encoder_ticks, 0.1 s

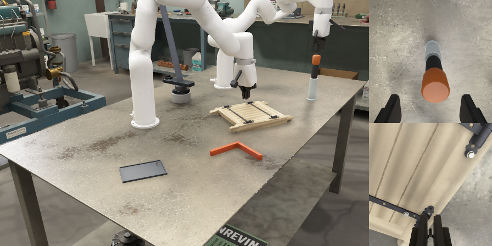R joints 48 12 4 130 5 33 141, 350 55 86, 1 11 -99, -100 5 -1, 6. L joints 106 -58 -75 100 -56 97 -149, 556 384 271, 0 0 -100, -2 -100 0, 62. Camera 1088 -1303 596, -58 71 -39, 78 62 -3
2598,2179,2090,3529,2102,2423,3653,6,3249,1385,1193,3190,1414,3150,356,62

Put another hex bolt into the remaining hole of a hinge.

2598,2179,2090,3532,2102,2421,3654,0,3249,1385,1193,3190,1414,3150,356,62
